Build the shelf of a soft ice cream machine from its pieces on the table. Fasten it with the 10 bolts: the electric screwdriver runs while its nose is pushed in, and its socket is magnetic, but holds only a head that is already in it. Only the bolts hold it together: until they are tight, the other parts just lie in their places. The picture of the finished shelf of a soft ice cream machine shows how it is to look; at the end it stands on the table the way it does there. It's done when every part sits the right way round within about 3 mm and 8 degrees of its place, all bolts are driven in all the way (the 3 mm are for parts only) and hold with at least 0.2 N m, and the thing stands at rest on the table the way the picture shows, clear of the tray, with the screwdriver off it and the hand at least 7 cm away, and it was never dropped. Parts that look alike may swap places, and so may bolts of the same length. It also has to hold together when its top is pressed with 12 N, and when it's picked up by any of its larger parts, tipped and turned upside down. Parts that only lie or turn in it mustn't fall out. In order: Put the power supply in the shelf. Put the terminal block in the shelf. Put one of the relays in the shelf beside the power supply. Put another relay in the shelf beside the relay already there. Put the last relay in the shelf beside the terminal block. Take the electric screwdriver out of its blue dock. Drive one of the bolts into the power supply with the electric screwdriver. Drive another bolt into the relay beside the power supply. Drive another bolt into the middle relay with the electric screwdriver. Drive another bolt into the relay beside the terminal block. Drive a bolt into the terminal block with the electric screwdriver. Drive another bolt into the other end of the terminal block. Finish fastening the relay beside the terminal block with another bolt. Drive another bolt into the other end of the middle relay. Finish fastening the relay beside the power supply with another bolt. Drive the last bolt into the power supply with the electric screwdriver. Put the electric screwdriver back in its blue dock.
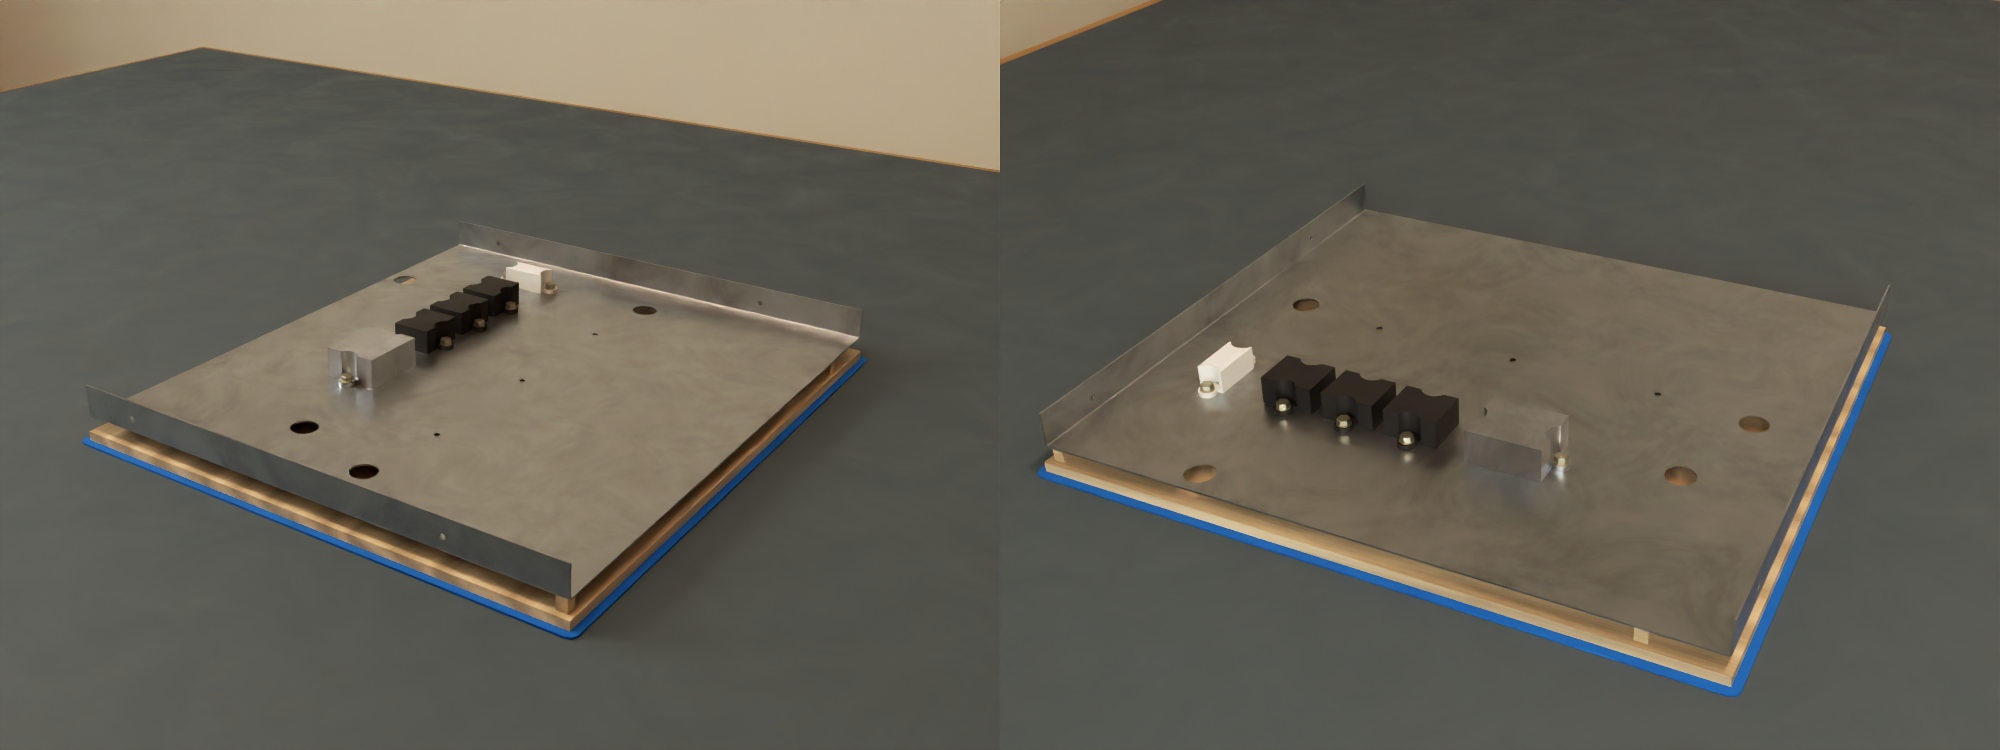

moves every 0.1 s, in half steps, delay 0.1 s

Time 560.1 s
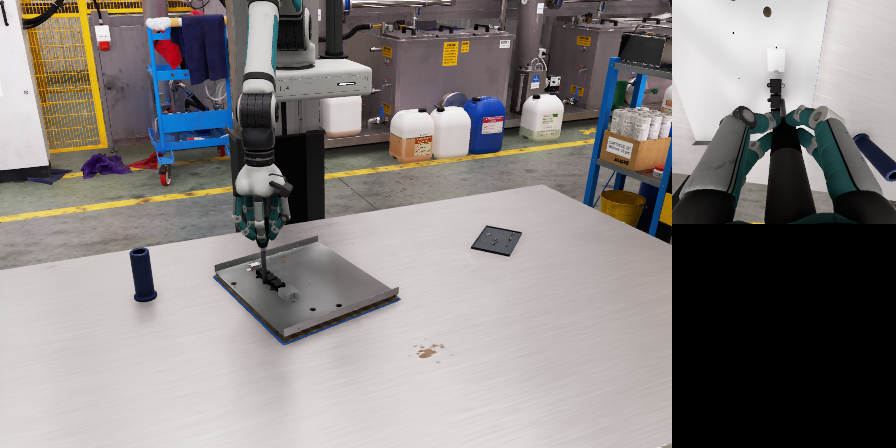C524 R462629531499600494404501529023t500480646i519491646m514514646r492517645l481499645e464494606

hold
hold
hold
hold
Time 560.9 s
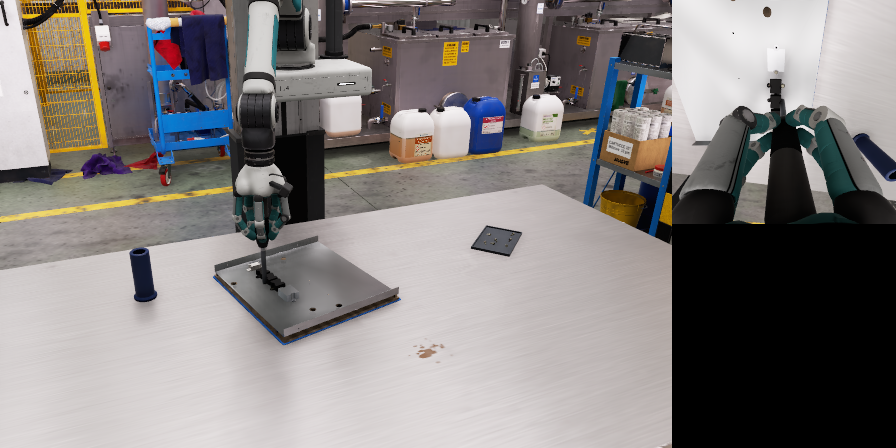C524 R462629531499600494404501529023t500480646i519491646m514514645r492517645l482499645e464494606

R501518506i460516463r521464465l541507464
R501512506
R499504504m472468464
R499494504t500532476
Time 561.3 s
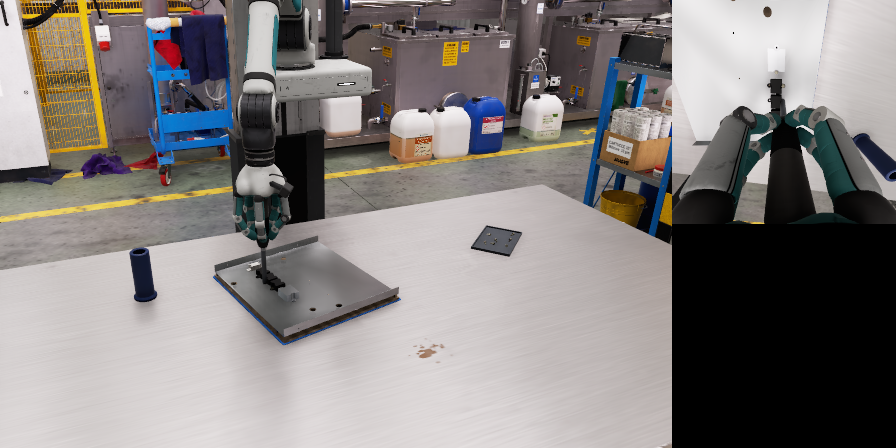C524 R462629531499600495404501529022t500481646i518491646m514513645r494517644l482499644e464494606

R499482506
R499472506
R499456504
R496456503l541506465
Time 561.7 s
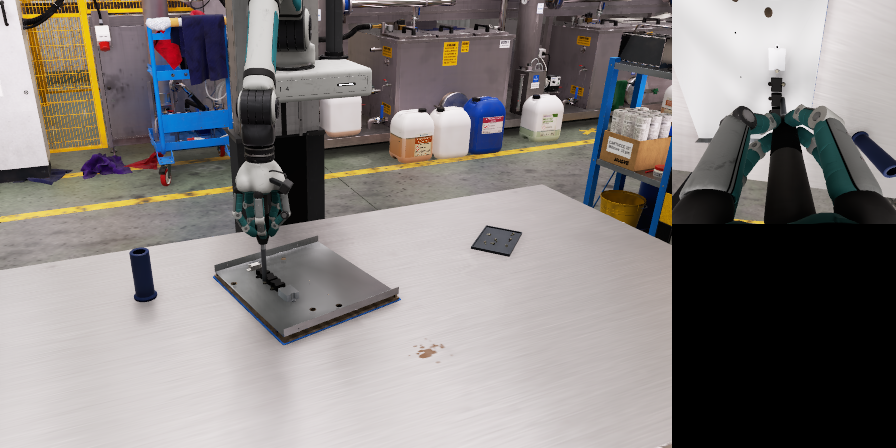C524 R462624532499600495404501529022t500480646i518490646m515512645r494517644l482500644e464490609

R498468502
R500482500
hold
Rr519464465
